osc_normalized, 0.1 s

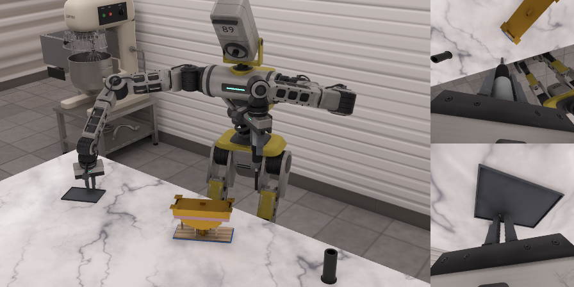R 412 -500 21, -19 -17 -97, 67 -74 0, 11. L 430 200 317, 0 0 -100, -71 -71 0, 31. Base. Camera 1891 715 1031, -83 -38 -41, -41 91 -2

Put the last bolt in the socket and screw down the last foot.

[-0.002, 0.000, -0.008, 0.000, 0.000, 0.000, 0.81, 0.000, 0.000, 0.000, 0.000, 0.000, 0.000, 0.62, 0.000, 0.000, 0.000]
